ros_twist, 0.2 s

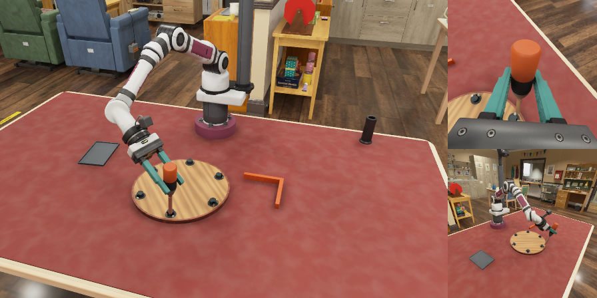R 586 63 167, 35 74 -58, 87 -49 -10, 34. Camera 1225 368 724, -81 -22 -54, -27 96 1

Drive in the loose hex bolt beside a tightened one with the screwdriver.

twist: {linear: {x: -0.043, y: -0.082, z: 0.022}, angular: {x: 0.33, y: -0.48, z: -0.24}}
gripper: {position: 0.025}
